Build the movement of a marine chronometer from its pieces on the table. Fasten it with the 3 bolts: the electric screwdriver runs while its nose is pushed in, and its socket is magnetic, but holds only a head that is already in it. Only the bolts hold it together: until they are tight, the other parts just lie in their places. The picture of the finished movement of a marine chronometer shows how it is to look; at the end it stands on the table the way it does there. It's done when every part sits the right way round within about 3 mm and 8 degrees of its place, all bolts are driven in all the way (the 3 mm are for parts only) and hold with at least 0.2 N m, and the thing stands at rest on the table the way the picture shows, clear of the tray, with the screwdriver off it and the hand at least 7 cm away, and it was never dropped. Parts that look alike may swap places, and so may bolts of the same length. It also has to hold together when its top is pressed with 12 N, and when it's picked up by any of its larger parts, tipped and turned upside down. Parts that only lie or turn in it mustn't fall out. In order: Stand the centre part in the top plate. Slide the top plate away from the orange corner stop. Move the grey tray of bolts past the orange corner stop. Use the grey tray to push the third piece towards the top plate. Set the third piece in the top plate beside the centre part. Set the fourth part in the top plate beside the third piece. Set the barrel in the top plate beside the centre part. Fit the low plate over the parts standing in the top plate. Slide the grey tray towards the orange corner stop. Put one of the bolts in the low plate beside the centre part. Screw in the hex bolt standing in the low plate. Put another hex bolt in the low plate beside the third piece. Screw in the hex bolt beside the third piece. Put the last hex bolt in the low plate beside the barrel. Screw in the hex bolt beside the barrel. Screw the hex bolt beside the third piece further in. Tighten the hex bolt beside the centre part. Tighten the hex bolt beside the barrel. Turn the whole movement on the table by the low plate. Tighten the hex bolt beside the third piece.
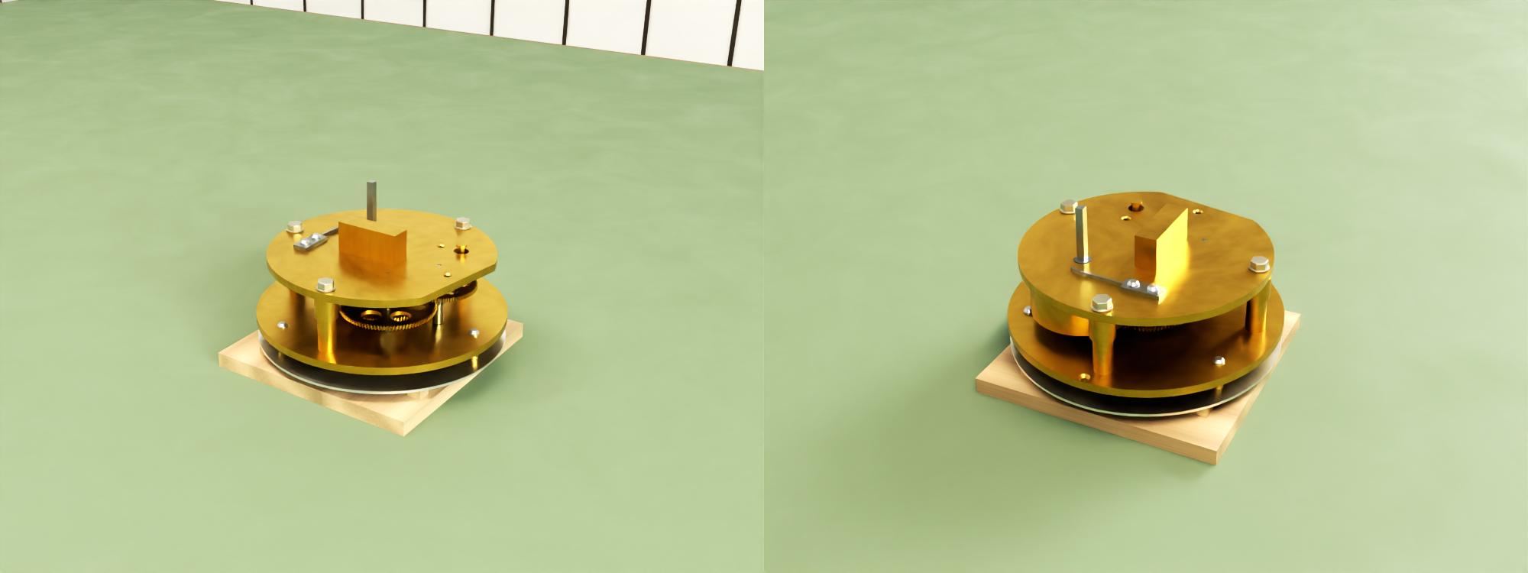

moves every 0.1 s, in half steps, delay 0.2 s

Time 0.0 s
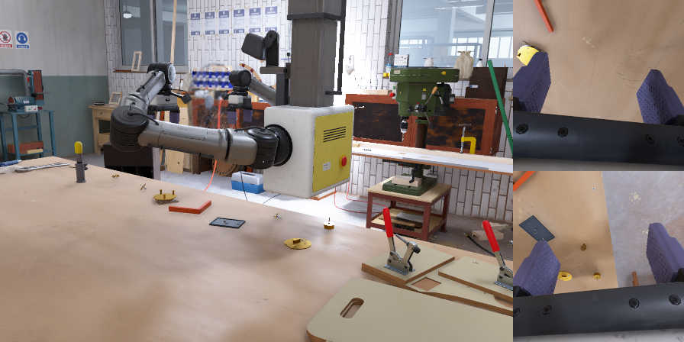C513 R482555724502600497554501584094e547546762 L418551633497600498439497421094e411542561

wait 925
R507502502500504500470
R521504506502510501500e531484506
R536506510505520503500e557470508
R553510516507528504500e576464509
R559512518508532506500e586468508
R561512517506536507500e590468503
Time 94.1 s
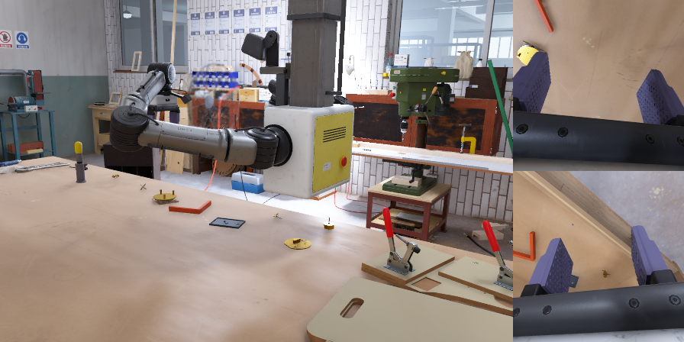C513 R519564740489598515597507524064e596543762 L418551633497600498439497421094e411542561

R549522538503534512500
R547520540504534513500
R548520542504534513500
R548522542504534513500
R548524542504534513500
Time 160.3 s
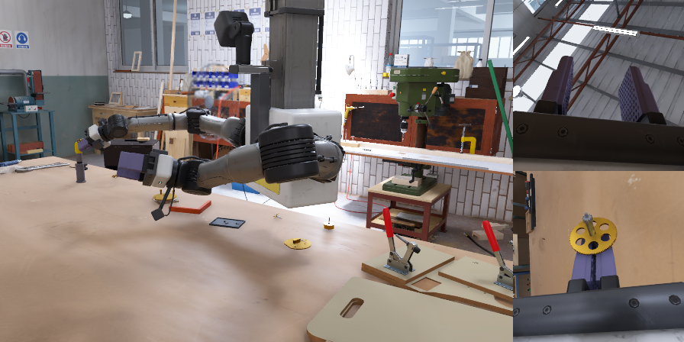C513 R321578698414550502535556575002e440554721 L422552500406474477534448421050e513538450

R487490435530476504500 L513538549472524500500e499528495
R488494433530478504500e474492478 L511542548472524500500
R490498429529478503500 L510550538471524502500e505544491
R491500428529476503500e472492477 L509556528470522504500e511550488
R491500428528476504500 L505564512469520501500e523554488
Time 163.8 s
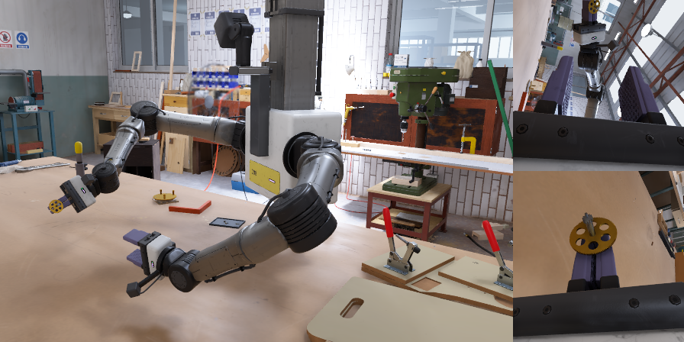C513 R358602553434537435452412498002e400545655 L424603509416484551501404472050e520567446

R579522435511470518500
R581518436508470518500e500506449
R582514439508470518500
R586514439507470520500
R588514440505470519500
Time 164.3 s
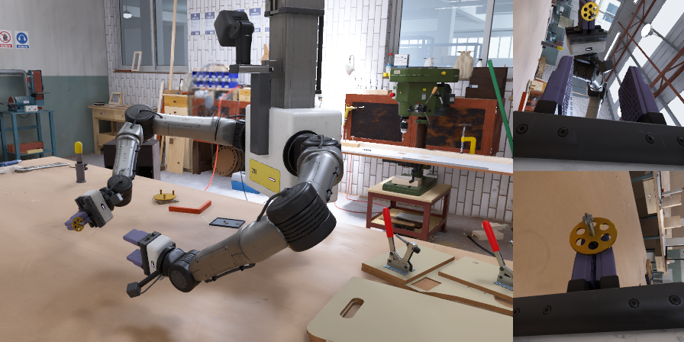C513 R379608535447534422471407478002e399547641 L424603509416484551501404472050e519566446

R588516440502470520500e505516443
R586516444500472521500
R572512452499478518500
R553508464499484513500
R530502480499490509500
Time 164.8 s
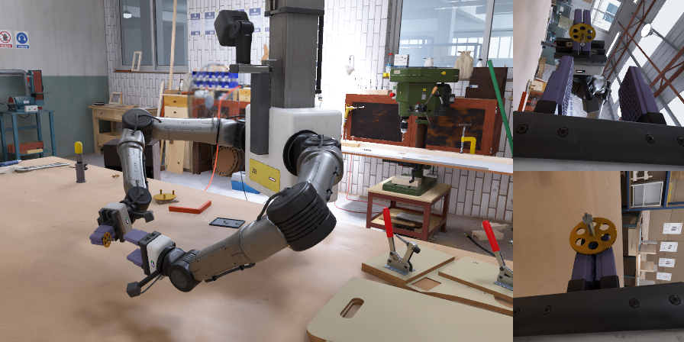C513 R401612519464529411496405470002e400550626 L424603509416484551501404472050e519566446

R511502493
hold
hold
hold
hold
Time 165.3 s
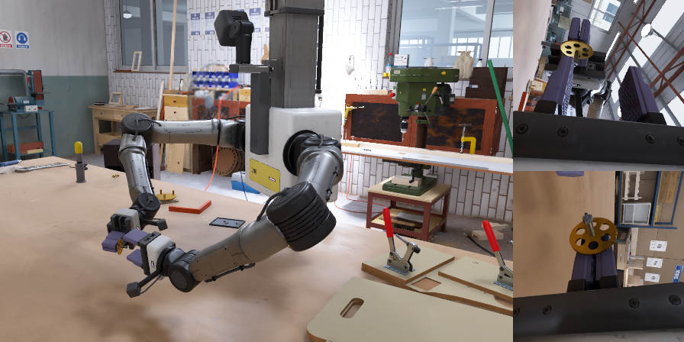C513 R409613514469527409505405470002e401553621 L424603509416484551501404472050e519566446

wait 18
R500498500
R500492500e502484497 L500492500
R500478500 L500478500e503480499
R500460500 L500460500e500460500
R498448499 L498448499e497444501
R498446499 L498446499e500442500
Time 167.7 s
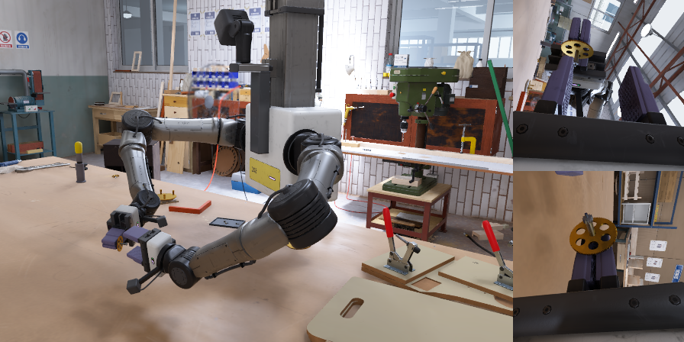C513 R409609515469526409505405471002e401550621 L424600509416484551501404472050e520565446

R500442500 L500442500e500442500
R502444501 L502444501e502444501
R500456500 L500454500e502454501
R500470500 L500470500
R500486500 L500488500
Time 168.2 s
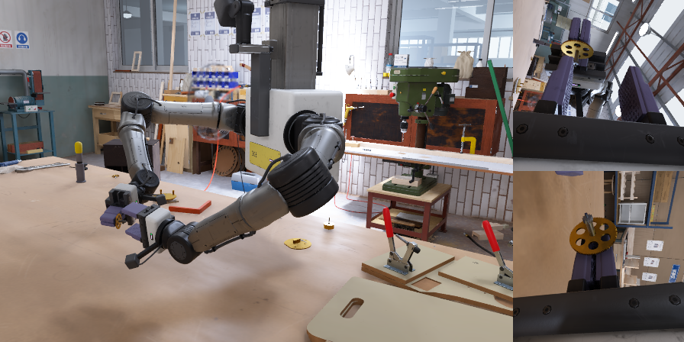C513 R409595514469527409505405470002e401535621 L424585509416484551501404472050e520550446

hold
hold
hold
hold
hold
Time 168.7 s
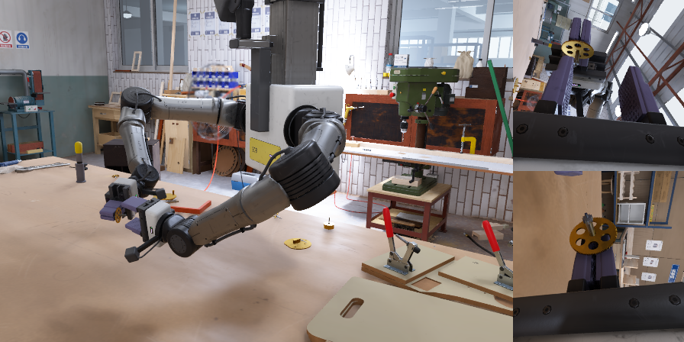C513 R409592514469527409505405470002e401531621 L424583509416484551501404472050e520547446

hold
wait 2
B498499496
B494497488
L501500503 B489494477
B484491466
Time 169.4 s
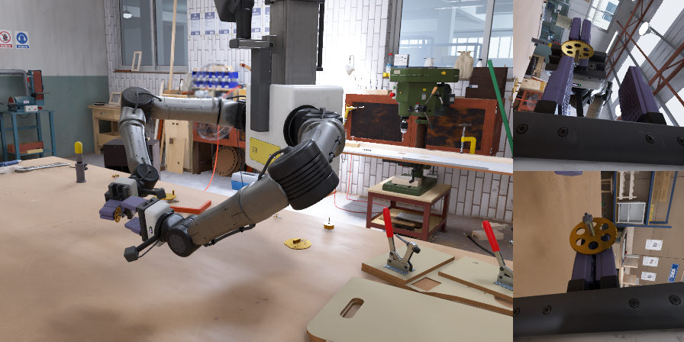C513 R408592515469526409505405471002e402531622 L424582509416484552501404472050e520547446

B478488456
B474484446
B471481439
B468478432
B466473426
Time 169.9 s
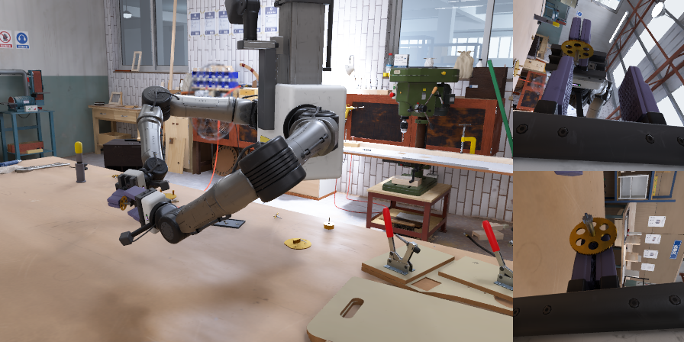C513 R405592540457526414501405470002e413531647 L420582532424484563498404472050e506547457

B466469422
B466467420
B467465418
B470463420
B474463423
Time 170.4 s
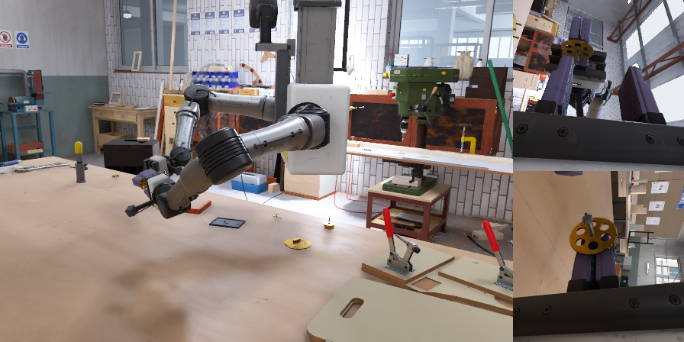C513 R407592602433527431492405471002e443531696 L419582590446484583489404474050e481547488

B478463426
B481465431
B484469438
B489473446
B492477455
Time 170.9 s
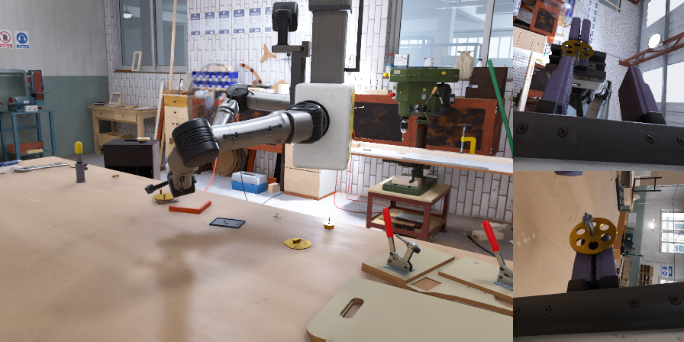C513 R421592659417527452485405474002e482531741 L429582645471484594483404478050e461547530

B494482465
B497487476
B498493487
hold
hold
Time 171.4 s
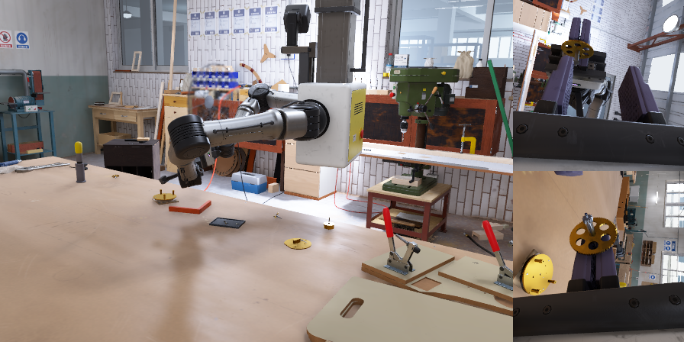C513 R431592686411527463481405476002e506531761 L437582671483484597480404480050e453547557

hold
hold
hold
hold
hold
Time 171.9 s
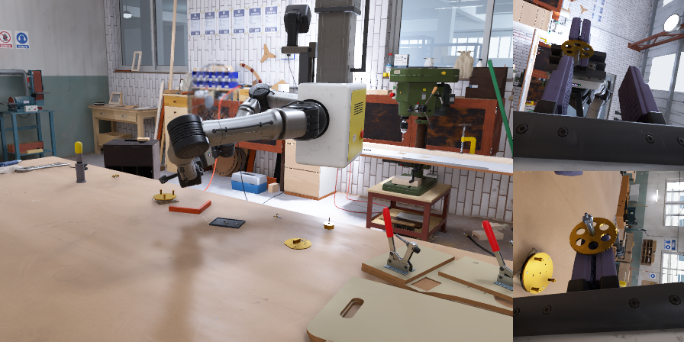C513 R431592687411527464481405477002e507531762 L437582671484484597480404481050e453547557

hold
hold
hold
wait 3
R500504500 L500504500
R500514500 L500514500e500514500
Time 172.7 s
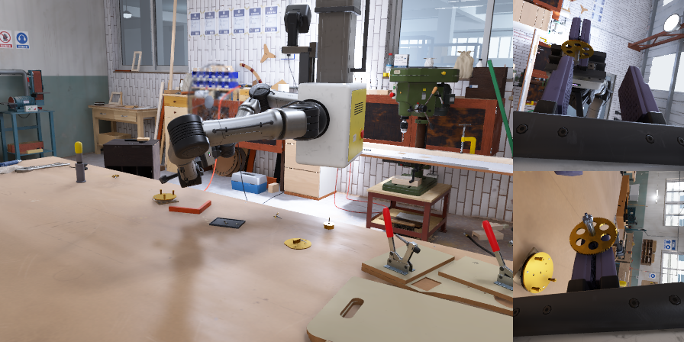C513 R431592687411527464481405477002e507531762 L437582671484484597480404481050e453547558

R500530500 L500532500e500532500
R502546499 L500546500e500548500
R502554499 L502554499e499556498
R500558500 L500556500e499558498
R498556501 L500556500e500556500
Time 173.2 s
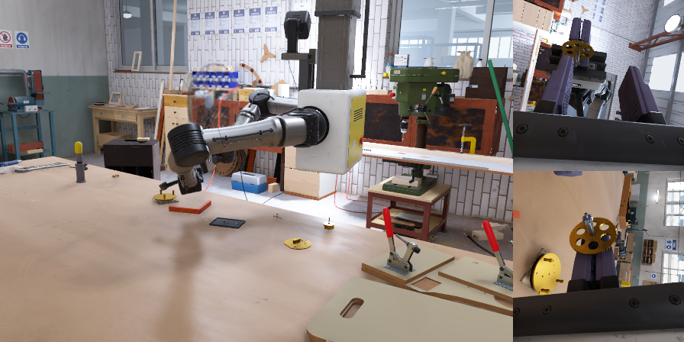C513 R431600687411527464481405477002e507537762 L437590671484484597480404481050e453553558

R500546500 L500546500e500548500
R500532500 L500532500
R500514500 L500514500
hold
hold
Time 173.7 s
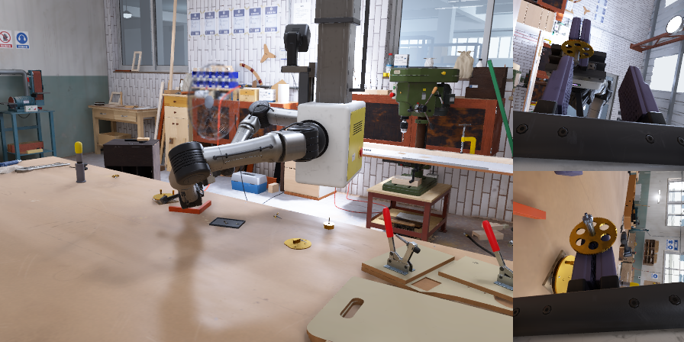C513 R431611687411527464481405477002e507550762 L437602671484484597480404481050e453566558

hold
hold
L500502500
hold
hold
hold
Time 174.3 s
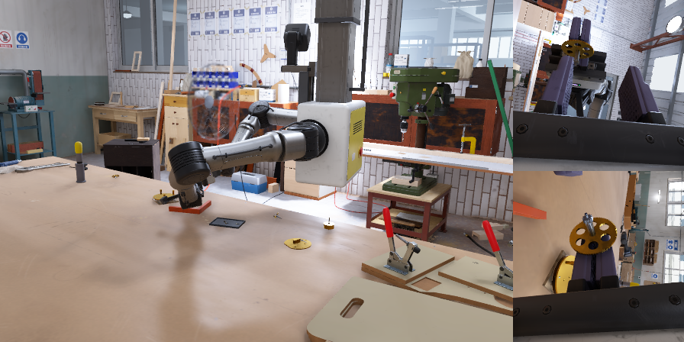C513 R431611687411527464481405477002e507551762 L437602671484484597480404481050e453566558

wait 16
E505501
E522503
E547507
E577512
E606516
E631519
E651522
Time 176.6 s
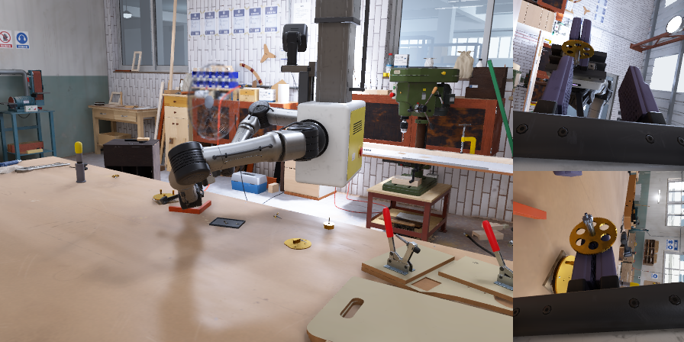C513 R431611687411527464481405477002e507551762 L437602671484484597480404481050e453566558

E664524
E670525
E669525
E660524
E645522
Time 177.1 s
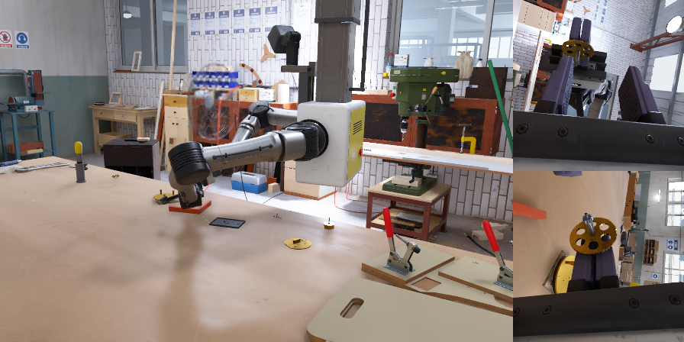C513 R431611687411527464481405477002e507551762 L437602671484484597480404481050e453566558

E624519
E598514
E567510
hold
hold
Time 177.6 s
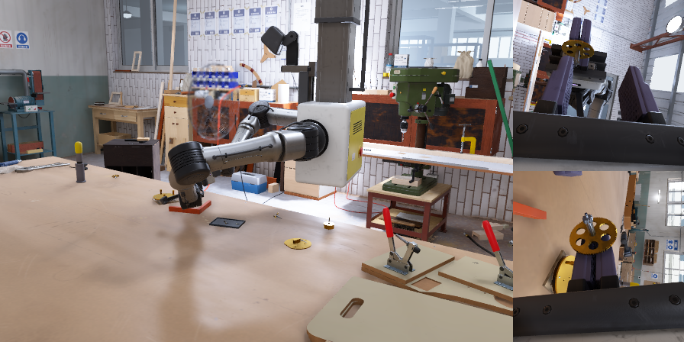C513 R431611687411527464481405477002e507551762 L437602671484484597480404481050e453566558

hold
hold
hold
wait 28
R500502498 L500504498
R497506488500498500500 L500516494
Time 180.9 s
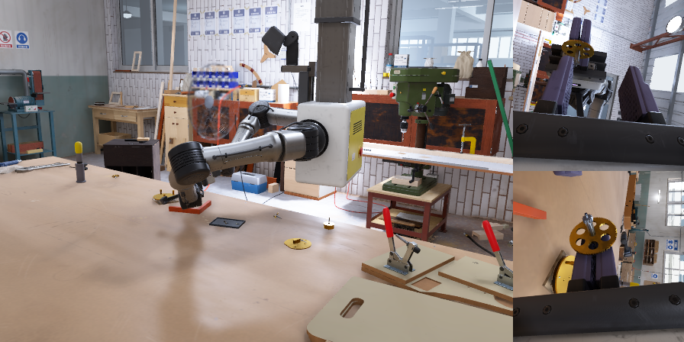C513 R431611687411527464481405477002e507551762 L437602671484484597480404481050e453566558

R495508482500498498500 L499528492500498500500
R495506486500498498500 L497536490
L497532490500498500500
L500520494
hold
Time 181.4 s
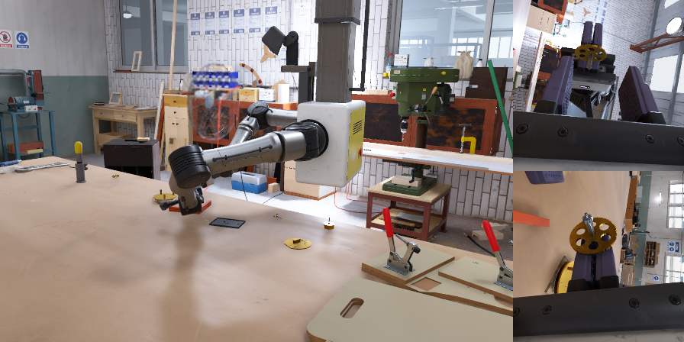C513 R430613684411527462481405476002e506552760 L437608669483484597480404480050e453568558

hold
hold
hold
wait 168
L505498510498500498468
L512494525
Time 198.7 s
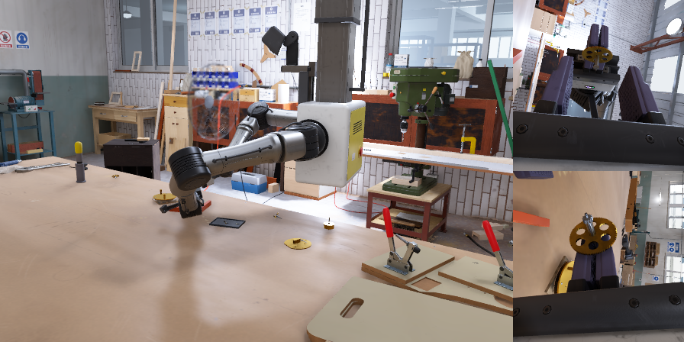C513 R430613684411527462481405476002e506552760 L437609669482484597480404480050e453569558

R500500500 L517490535
L515492533
L512492527e492500521
L512494523
L509496515
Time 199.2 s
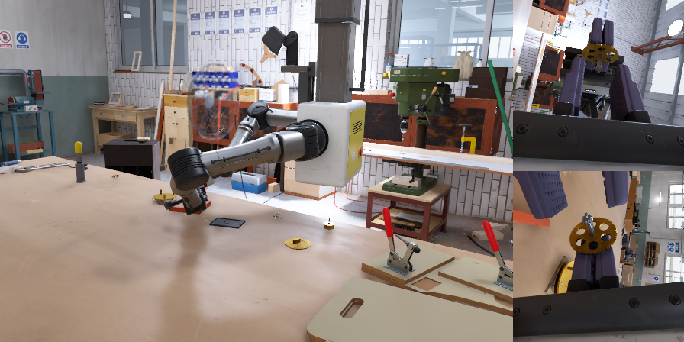C513 R430613684411527462481405476002e506552760 L440608676482485597479404481025e452571562

hold
hold
L500498500
hold
hold
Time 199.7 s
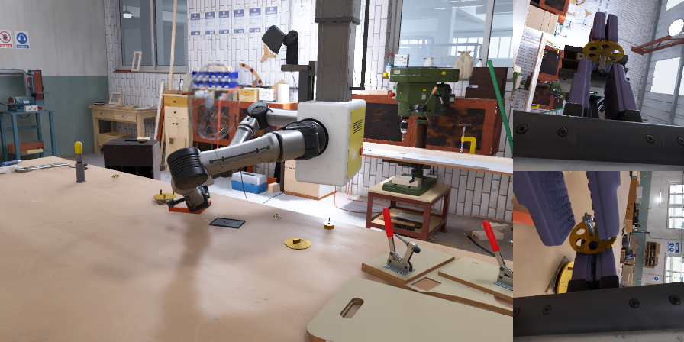C513 R430613684411527462481405476002e506552760 L441607678482485597479404481018e451571564

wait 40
L500500500500500500482
hold
hold
hold
hold
hold
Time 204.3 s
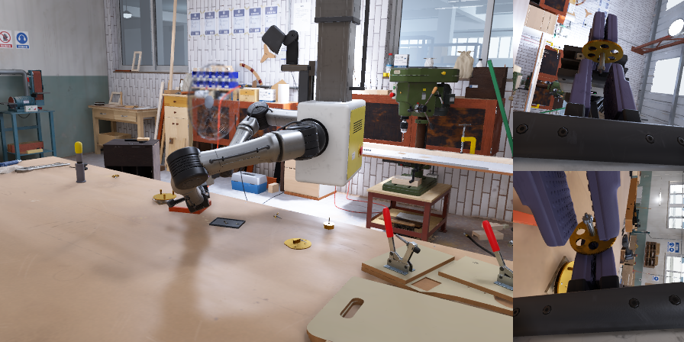C513 R430613684411527462481405476002e506552760 L441607678482485597479404481012e451571564

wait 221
R500500500500500500518
hold
hold
hold
hold
hold
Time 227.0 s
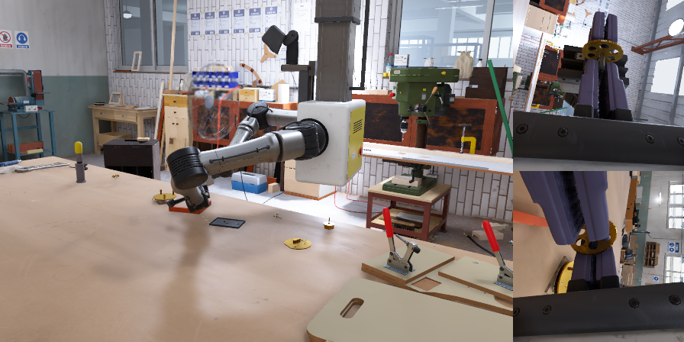C513 R430613684411527462481405476007e506552760 L441607678482485597479404481006e451571564

R494500506
R486500521
R475500536498502500500 L504500496
R466498551496506498500 L515500485498500498500
R468494553490510495500e513500517 L523498486495498490500
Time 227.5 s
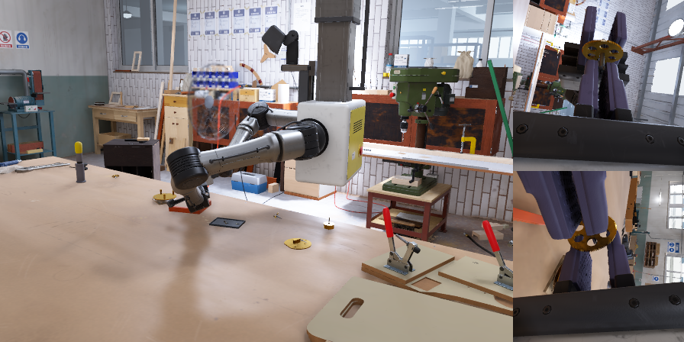C513 R430613685412527462481405476020e506552761 L441607678482485597479404481006e451571564

R478490550483518489500 L522494504492498479500e500490496
R486486545479524488500 L520490526490498471500
R488480545477526490500 L517486541487498467500
R489486543477526490500 L516492545485496467500
R493482539475526492500 L517490541485494467500e479466544
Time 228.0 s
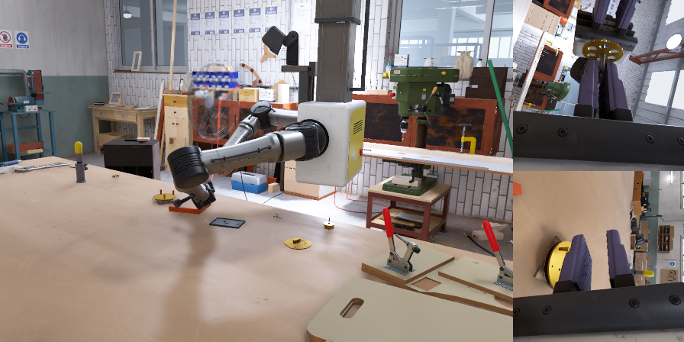C513 R422610698409529470473404490020e509551765 L446605679479493598467407486006e451569563

R495484539475526492500 L513494537485494465500
R495486541475526492500 L507496534487492465500
R497484542475524492500 L503498532487490467500
R499488544473524490500 L498500528485488467500e486452547
R501492544475524490500 L494500525485486467500
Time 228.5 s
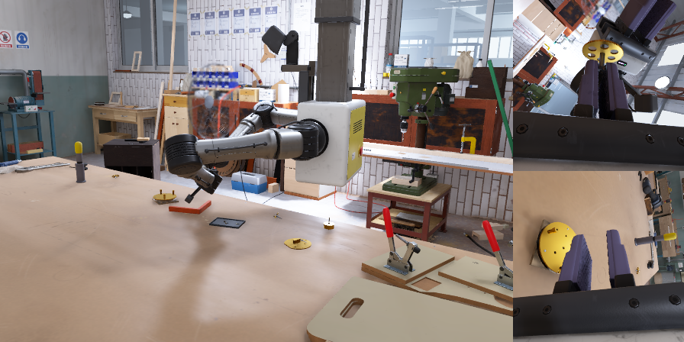C513 R420606708406532486466408519020e512551769 L448603690475512596440420494006e446561573

R501492544475526490500 L488502523487486467500
R505496544475526488500 L486508521487484467500
R507488544475524490500 L487504519488482469500e497456544
R510490545475524490500e519488515 L485506519490482471500
R511494543475524490500 L484506521490480471500
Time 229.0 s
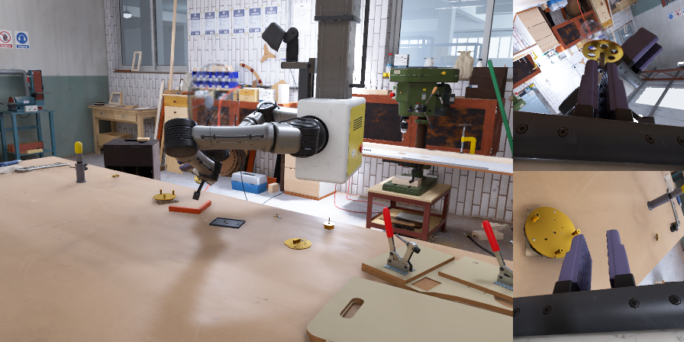C513 R421603719408539499465419548020e516549774 L445604697470532590419442494006e443551585

R511490539475524490500 L484502521488478471500
R513494539475524488500 L483504519488478471500e502452552
R515496539475524488500 L483506519490478473500
R517498537475524488500 L485506519490476473500
R519502535475524486500 L487508519490474475500
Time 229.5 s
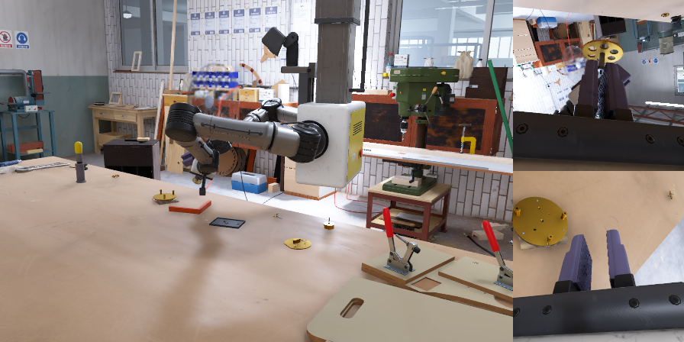C513 R423600729412547508471435570020e522547778 L441606702466548581409462484006e444540597

R521498534475524488500 L485504519490474477500
R523498532475522488500 L485506519490472477500e509478543
R525498532475522486500e521486514 L485504519490472477500e507490538
R526496530475522486500 L487504519490470479500e505500532
R526496528473522486500 L487504517492470481500
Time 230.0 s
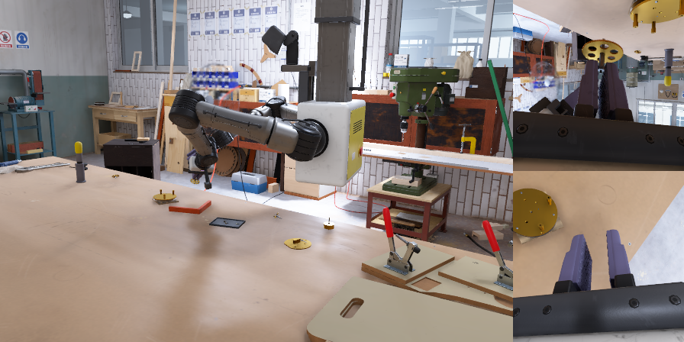C513 R428599740422561514484458589020e527545782 L436608707461565566409484463006e446532609

R528498526473522486500 L487506517492468481500e505502536
R530494524473520486500 L481504518493468483500e503510532
R532496520475520484500 L477506516491468485500e500518530
R533496517475520484500 L473510512493466485500
R535494515473518484500 L471510510493466487500
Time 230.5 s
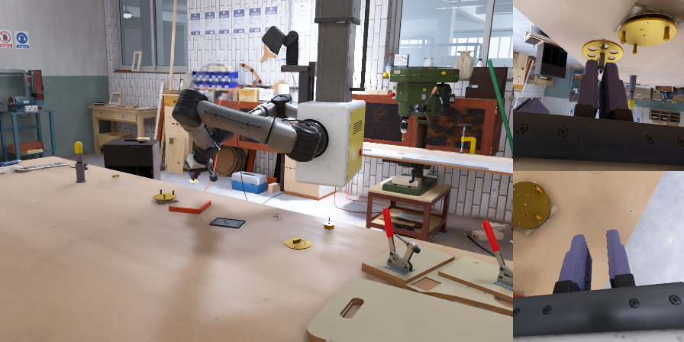C513 R434598747432572512497481598020e533542786 L432610711458576551419495441006e447533618

R537492515473518484500 L466514507493466489500
R537488513473518484500 L464512505493466489500
R539486511471516482500 L458516499493464491500e507512532
R541486509471516482500 L456518497493464492500
R543484509473516482500 L458518499494464494500
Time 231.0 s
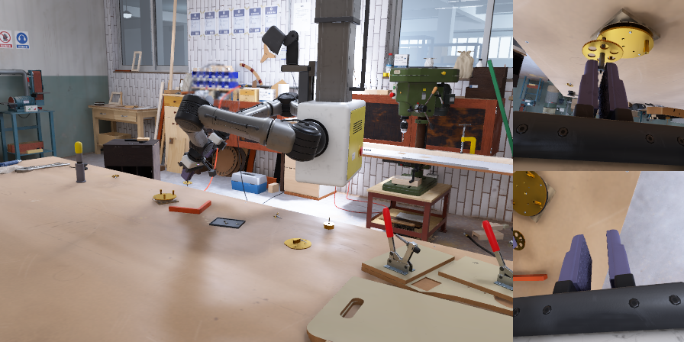C513 R443596751445583504514504599020e541541790 L424613713456584532441499419006e447537626

R545482507473514482500e535494513 L462516499496468496500
R547478506471514482500 L468512499496476498500
R548476504471512482500 L476508498496484498500
R550474502471510482500 L490504501498492500500
R552470500471510482500
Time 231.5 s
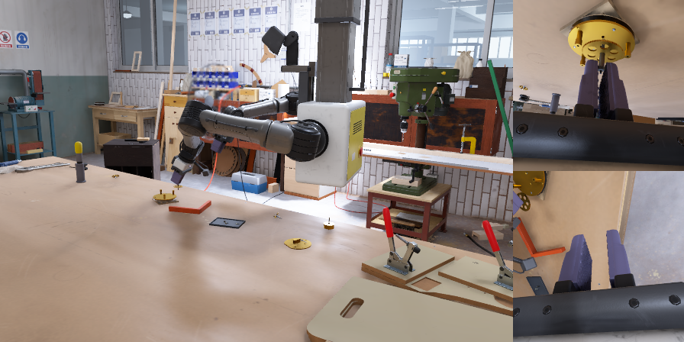C513 R455590754459590486532529590020e550540794 L413618712454588512470497405006e449543633

R554464500468510480500 L500498500500500500500
R556460498468508480500
R558454495468506480500e545496510
R560452495469504482500
R562452495469502482500
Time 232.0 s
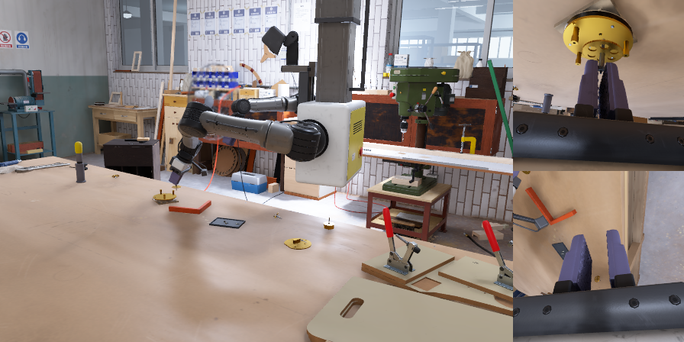C513 R469582755472589464546546576020e562541798 L411618712454588510474497404006e449543635

R556456494473500482500
R542464495479500486500
R528476498485500491500
L500500500
hold
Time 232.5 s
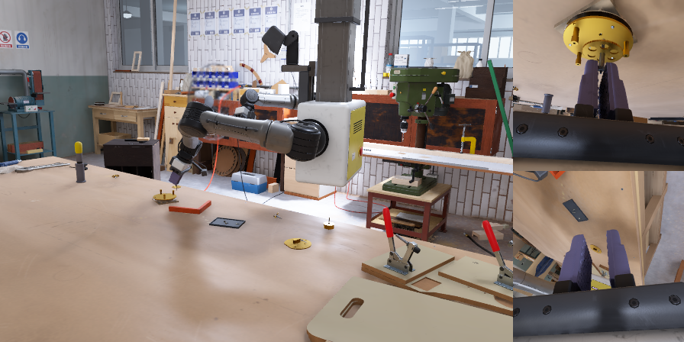C513 R483570754484580442555556562020e573541800 L411618712454588510474497404006e449543635

hold
hold
R500500500
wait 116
L498500500500500500509
L486500503
L472502506
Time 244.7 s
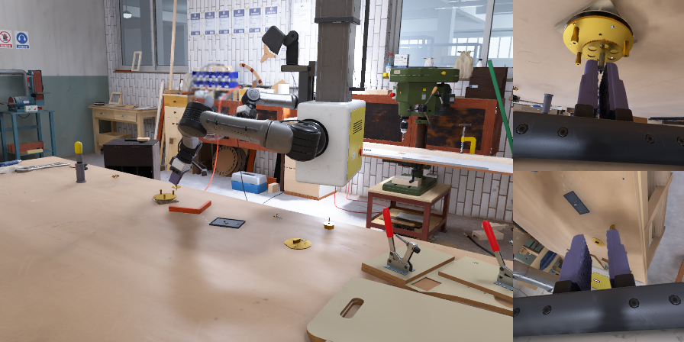C513 R485569754485579440556557560020e574542800 L411618712454588510474497404006e449543635

L457502511
L447502512
L451506512502500500500e508526521
Re502496498 L463512511
L478518506500500500500
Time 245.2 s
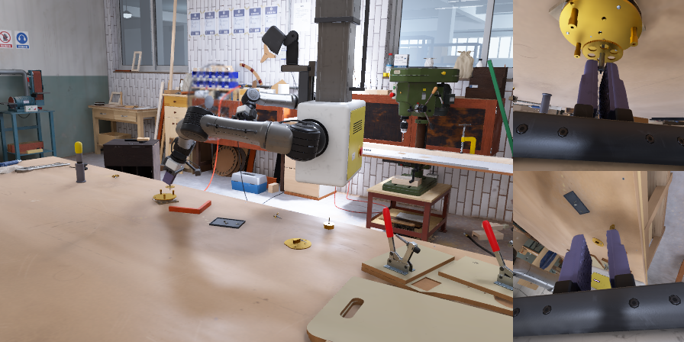C513 R485569754485579440556557560020e574542800 L403619714454589509474496404007e450548637

L492520503
L500522502
L502514500
L502512498
L500510500
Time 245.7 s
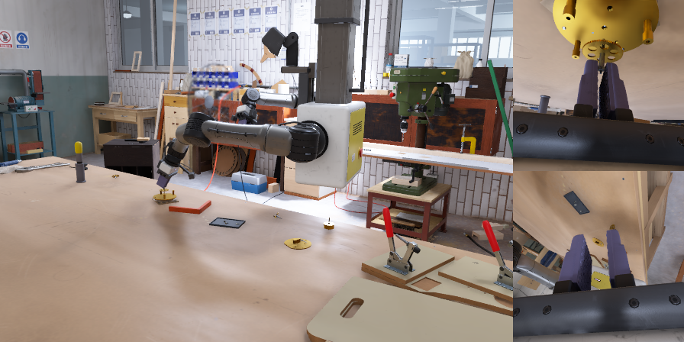C513 R485569754485579440556557560020e574541800 L398623715455589510474497404007e451553641

hold
L500502500
hold
hold
hold
hold
